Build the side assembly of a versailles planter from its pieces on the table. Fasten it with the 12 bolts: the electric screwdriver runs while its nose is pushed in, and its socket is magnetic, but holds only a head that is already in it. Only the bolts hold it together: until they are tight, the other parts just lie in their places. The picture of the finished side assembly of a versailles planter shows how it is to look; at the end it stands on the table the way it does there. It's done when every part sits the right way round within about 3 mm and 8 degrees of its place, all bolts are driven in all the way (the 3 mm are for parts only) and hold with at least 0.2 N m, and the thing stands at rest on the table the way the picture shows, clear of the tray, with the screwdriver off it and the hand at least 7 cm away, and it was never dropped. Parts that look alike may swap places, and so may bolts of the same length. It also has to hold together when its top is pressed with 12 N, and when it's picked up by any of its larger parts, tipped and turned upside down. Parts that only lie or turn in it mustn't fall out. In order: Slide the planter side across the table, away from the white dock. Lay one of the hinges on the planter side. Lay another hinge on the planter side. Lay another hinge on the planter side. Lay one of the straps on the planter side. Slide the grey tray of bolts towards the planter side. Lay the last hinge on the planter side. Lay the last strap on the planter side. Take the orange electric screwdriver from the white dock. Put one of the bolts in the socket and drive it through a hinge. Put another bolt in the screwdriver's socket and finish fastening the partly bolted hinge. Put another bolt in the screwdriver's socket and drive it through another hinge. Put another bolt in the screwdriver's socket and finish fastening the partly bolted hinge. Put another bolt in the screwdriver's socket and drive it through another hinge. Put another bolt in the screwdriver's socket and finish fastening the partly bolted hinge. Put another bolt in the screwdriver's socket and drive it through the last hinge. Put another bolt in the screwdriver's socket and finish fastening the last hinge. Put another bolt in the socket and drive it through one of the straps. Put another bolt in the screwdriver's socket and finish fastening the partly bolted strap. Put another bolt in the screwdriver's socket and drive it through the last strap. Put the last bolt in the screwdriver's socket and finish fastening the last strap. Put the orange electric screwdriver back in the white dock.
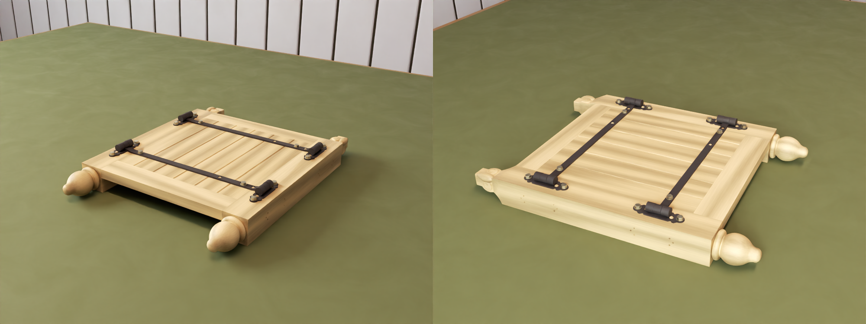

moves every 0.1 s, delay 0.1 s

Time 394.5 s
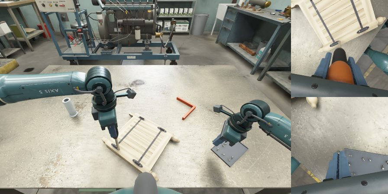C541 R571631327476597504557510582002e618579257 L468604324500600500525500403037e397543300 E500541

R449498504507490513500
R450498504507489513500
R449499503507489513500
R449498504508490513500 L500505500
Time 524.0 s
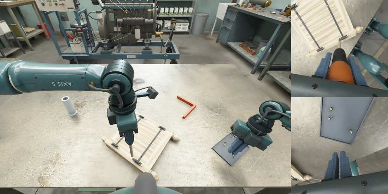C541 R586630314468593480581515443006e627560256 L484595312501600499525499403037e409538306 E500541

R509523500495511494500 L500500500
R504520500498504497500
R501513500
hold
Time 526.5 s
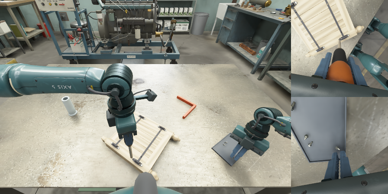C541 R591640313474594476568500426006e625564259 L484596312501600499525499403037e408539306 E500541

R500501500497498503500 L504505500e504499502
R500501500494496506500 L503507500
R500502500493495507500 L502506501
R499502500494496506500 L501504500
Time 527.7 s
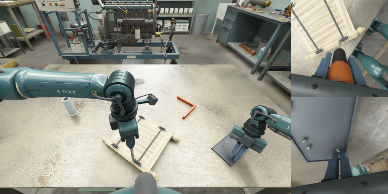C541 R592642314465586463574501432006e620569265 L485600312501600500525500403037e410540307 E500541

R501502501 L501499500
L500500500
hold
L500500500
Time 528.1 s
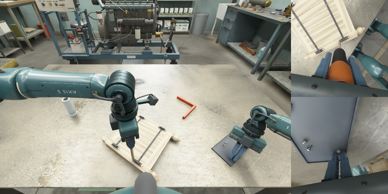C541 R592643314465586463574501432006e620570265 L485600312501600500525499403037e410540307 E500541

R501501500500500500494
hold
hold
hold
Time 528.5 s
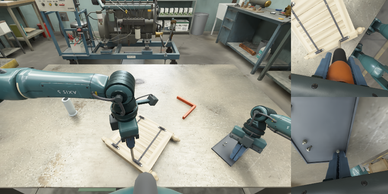C541 R592643314465586463574500432002e620570265 L485600312501600500525499403037e410540307 E500541

hold
R499501500
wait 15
R500498500 L500501500
R500490500 L500503500
R499479500501499500500 L500505499
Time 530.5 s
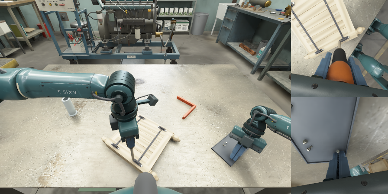C541 R592643314465586463574500432002e620569265 L485600312501600500525499403037e410540307 E500541

R497471500502497502500 L500507499
R489470500505493506500 L500508499
R478476501511485511500
R468485502518476516500 L500506499
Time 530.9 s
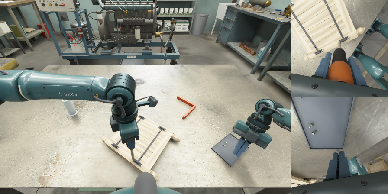C541 R590632314464586465577506436002e623565263 L485602312501600500525500403037e410541307 E500541

R459493503523470520500
R455497503527467520500
R453499504530466519500
R453499503531466518500
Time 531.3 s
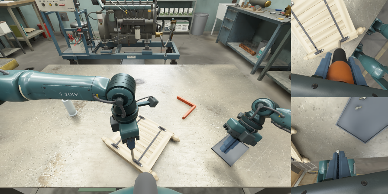C541 R574628315454586476589542480002e624565260 L485602312501600500525500403037e410541307 E500541

R453499503533466516500
R453499503534467514500e498508499
R453498503535468512500
R453498504537469510500
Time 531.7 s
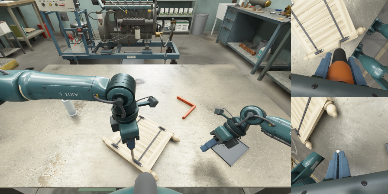C541 R554628317443582491570554547002e623569259 L485602312501600500525500403037e410541307 E500541

R453498504538470509500
R454499503536473507500
R457501504530478504500 L500506499
R460505504522484502500
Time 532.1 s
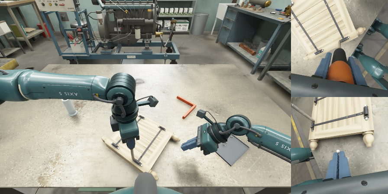C541 R534627320434575507534521592002e619575260 L485601312501600500525500403037e410541307 E500541

R463509505513491501500
R466512505506496501500
R468512506502499500500 L499506499
R474512505
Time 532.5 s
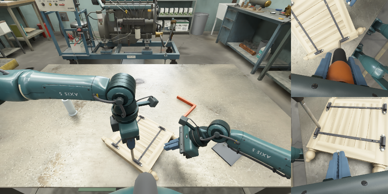C541 R517630322431571513518500598002e611584265 L485602312501600500525500403037e410541307 E500541

R484511503
R493510501
R498508500
R500506500
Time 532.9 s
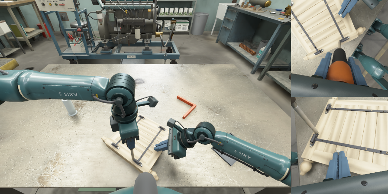C541 R510635323431571513518500598002e605588268 L485602312501600500525500403037e410541307 E500541

R500503500 L500506500
R500503500
hold
hold
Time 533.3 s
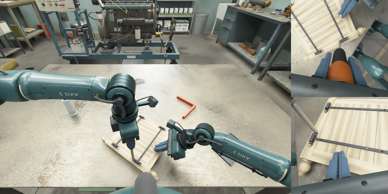C541 R509636323431571513518499598002e605589268 L485602313501600500525500403037e410541307 E500541

hold
hold
L499506499
hold
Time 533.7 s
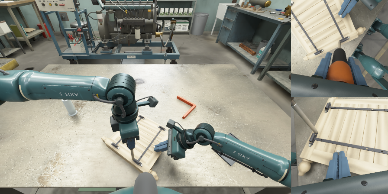C541 R509636323431571513518499598002e605589268 L485602313501600500525500403037e410541307 E500541

hold
hold
hold
hold
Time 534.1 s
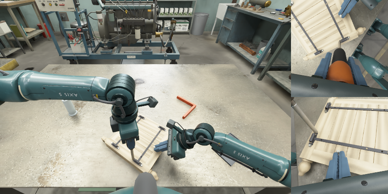C541 R509636323431571513518499598002e605589268 L485602312501600500525500403037e410541307 E500541

hold
hold
hold
hold
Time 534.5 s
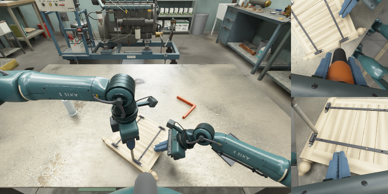C541 R509636323431571513518499598002e605589268 L485602312501600500526500403037e410541307 E500541

hold
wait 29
L500504500
L500500500
L500496500
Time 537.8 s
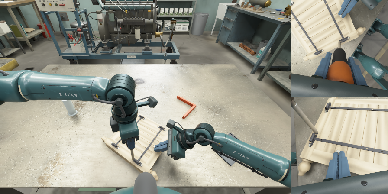C541 R509636323431571513518499598002e605589268 L485602312501600500525500403037e410541307 E500541

L500494500
L500491500
L500485499
R502501500 L501483500
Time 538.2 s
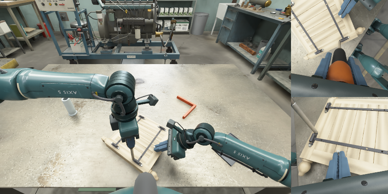C541 R509636323431571513518500598002e605589268 L485600312501600499525499403037e410540307 E500541

R506496499 L505483501
R512489498 L510480502
R519482498 L516473503
R526481497500500501500 L523468504
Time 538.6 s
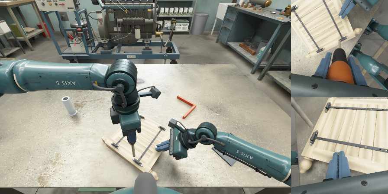C541 R512634323431572513518500598002e607587267 L487592312501600499525499403037e412536307 E500541

R534483496 L532470505
R539486495500500501500 L540478506
R538489495500500502500 L545489506e544489508
R532493496 L547497506
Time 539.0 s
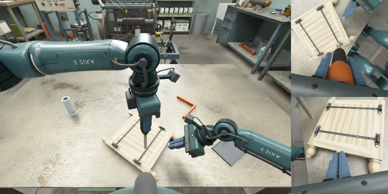C541 R526626321431571513518499598002e617578261 L500581315501600499525499403037e425530311 E500541

R524495498 L547501507
R515497499 L546502506
L544502506
R501500500 L538502505
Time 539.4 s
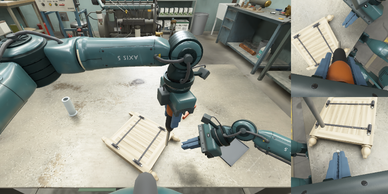C541 R536624320430570513518500598002e622572255 L520581317500600499525499403037e445529312 E500541

L528502504
L516502503
L507501502
hold
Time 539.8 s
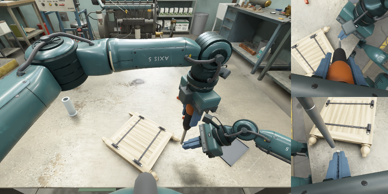C541 R537624320430570513518500598002e622572255 L532582319501600499525499403037e457530310 E500541

hold
hold
hold
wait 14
L500501500500496500500
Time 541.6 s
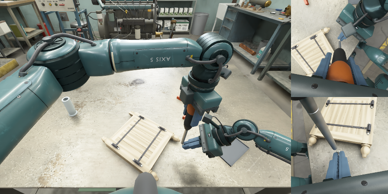C541 R537624320430570513518500598002e622572255 L533582319501600499525499403037e458530310 E500541

R499499499 L501502500500492500500
R498498499 L502503500500491500500
L502502500500492500500
R500498499 L501501500500494500500
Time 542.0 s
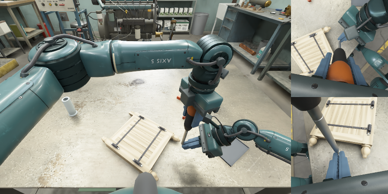C541 R536624320430570513518500598002e622572255 L533583319501600499535499406037e458530310 E500541

hold
R500499500
hold
hold
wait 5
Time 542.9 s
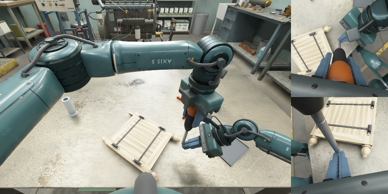C541 R536624320430570513518500598002e623572255 L533583319501600500539499408037e459531310 E500541

R500498500
R499496500
R499495500
L500501500501501500500
L500501500501513499500
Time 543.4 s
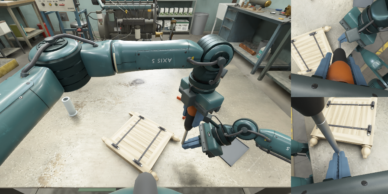C541 R536623319430570513518500598002e623572255 L533583319501600499539499408037e459530310 E500541

L500502500500528499500
L500502501500537500500
R501498500 L501501500500539500500
L501500500500538499500
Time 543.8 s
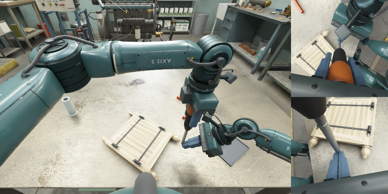C541 R536622320430570513518500598000e623572255 L533583319501600499498499400037e458531310 E500541

L500501500500538500500
L500501501500539500500
L501501501500539500500
R500498500 L501501500500538500500
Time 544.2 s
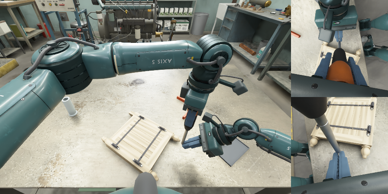C541 R536622320430570513518500598001e623572255 L534583320500600499445499417037e459532310 E500541

L501500500500538499500
L501500500500539499500
L501500500500538499500
R499500500 L501500500499526499500
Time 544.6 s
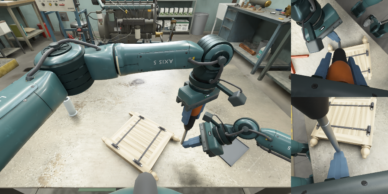C541 R536622320430570513518500598000e623571255 L534583320499600499409499460037e460533310 E500541

hold
R500500500 L500499500501493500500
hold
hold
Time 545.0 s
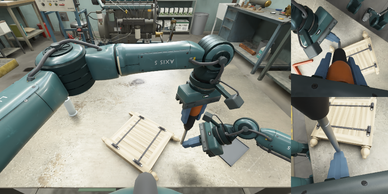C541 R536622320430570513518500598000e623571255 L534583320498600500405498468037e460533310 E500541

L500499500
hold
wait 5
R500500500500500500514
R500500500500500500509
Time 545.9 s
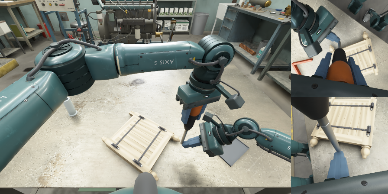C541 R536622320430570513518500598000e623571255 L534583320499600500405499467037e460533310 E500541

hold
hold
hold
hold
hold
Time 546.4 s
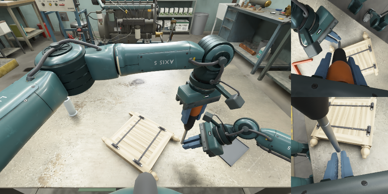C541 R536622320430570513518500598008e623571255 L534584320499600500405499467037e460533310 E500541

L500496500
L500493500
L500491500
L500491500
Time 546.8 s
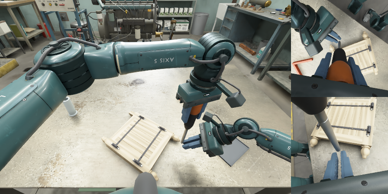C541 R536622320430570513518500598008e623571255 L534582320499600500406499467037e460532310 E500541

L500493500
hold
hold
hold
hold
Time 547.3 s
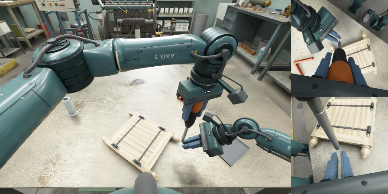C541 R536622320430570513518500598008e623571255 L534580320499600500406499467037e460531310 E500541

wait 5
R501500499
R507500498
R513500497
R520500497
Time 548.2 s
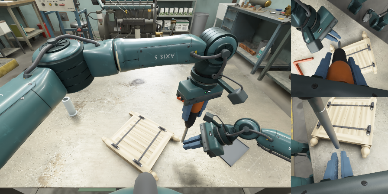C541 R537622319430570513518500598008e623571254 L534580320499600500405499467037e460531310 E500541

R523501496
R520501496
R513500498
R506500499
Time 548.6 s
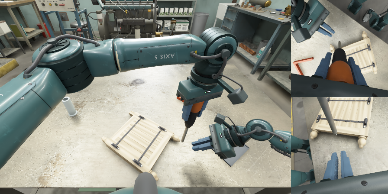C541 R546622318430570513518500598008e626566250 L534580320499600500405499467037e460531310 E500541

hold
hold
hold
R500500500
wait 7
R501499499 L499499500
R505495499 L494499505
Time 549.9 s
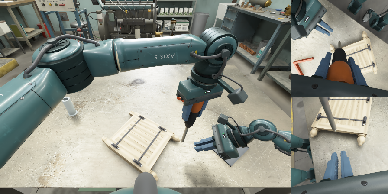C541 R548622318430570513518500598008e627565249 L534580320499600500406499467037e460531310 E500541

R511490499500500499500 L487499512
R519487500500500497500 L478499520499500500500
R527487502499499494500 L472499527
R535497508498499487500 L467499532
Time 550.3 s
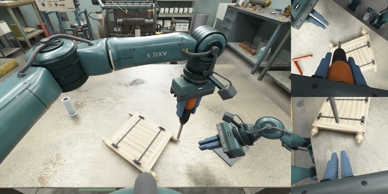C541 R552619317431571513518499598008e629561247 L529580325499600499405499468037e456531311 E500541

R541508514498498481500 L465499533500500499500
R544516517498498477500 L465500533
R544520519497498476505 L465499534
R544521519497498475500 L466499533
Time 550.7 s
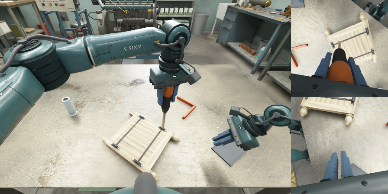C541 R569621322450586510515498599008e629559250 L515580339500600499405500467037e444532312 E500541

R544522519497498475500 L466500533
R543522519496497476500 L467505531500500500500
R539522518496497478500 L470510528
R529524513498498483500 L476516523
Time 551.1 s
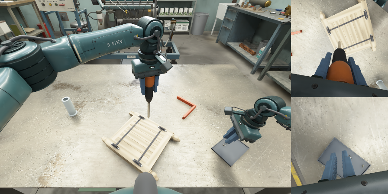C541 R588629330483598503511499599013e625564258 L500581353500600499405500468037e437533313 E500541

R518526508499499488500 L482520518
R509523503499499494503 L486524514
R503517501500500498500 L488526512
R501510500 L491522508
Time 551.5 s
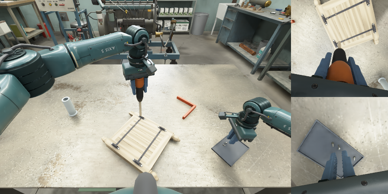C541 R597639334501600500509500600013e621569264 L492590361500600499405500468037e434537313 E500541

R500503500500500500495 L494515506
R500500500 L497507503
hold
hold
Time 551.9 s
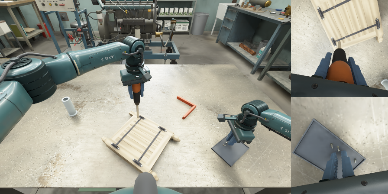C541 R597642334501600500509500600011e620570264 L489597364500600499405500467037e434541313 E500541

hold
hold
hold
hold
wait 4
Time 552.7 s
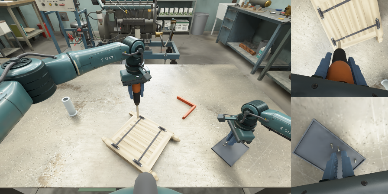C541 R597642334501600500509500600011e620570264 L489597364500600499405500468037e434541313 E500541

hold
hold
hold
hold
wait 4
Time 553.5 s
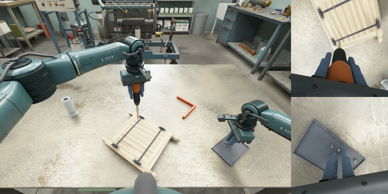C541 R597642334501600500509500600011e620570264 L489597364500600499405500468037e434541313 E500541

hold
hold
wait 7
L501500500
L502502498
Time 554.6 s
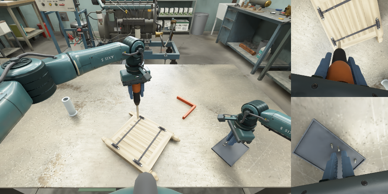C541 R597642334501600500509500600011e620570264 L489597364500600499405500468037e434541313 E500541

L503503497
L502504497
L501504499
hold
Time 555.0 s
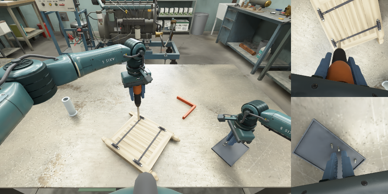C541 R597642334501600500509500600011e620570264 L490599363500600499405500468037e434542313 E500541

L501500500
L501499500
L500499501
hold
